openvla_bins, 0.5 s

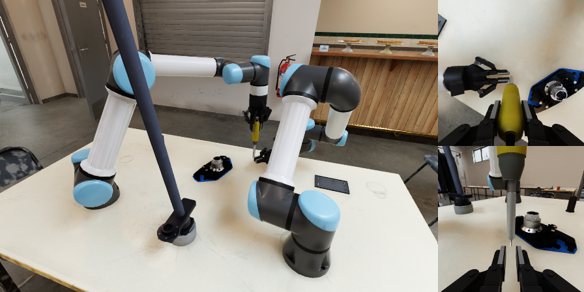R 200 66 1151, -94 27 -20, -30 -46 83, 14. L 169 -91 1054, 1 88 48, -96 15 -25, 29. Camera 682, 1 -88 -48

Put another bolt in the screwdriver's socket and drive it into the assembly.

171 126 124 81 167 87 42 69 115 103 128 85 104 59
